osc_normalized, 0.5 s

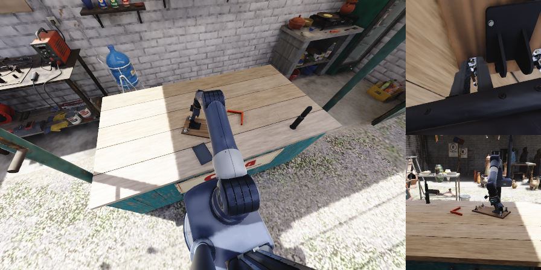R 718 -20 803, 10 27 -96, -95 33 0, 13. Base. Camera 11 131 1604, 54 -18 -82, -31 -95 0

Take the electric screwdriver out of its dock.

[-0.001, 0.002, 0.201, 0.000, 0.000, 0.000, 0.44, 0.000, 0.000, 0.000]
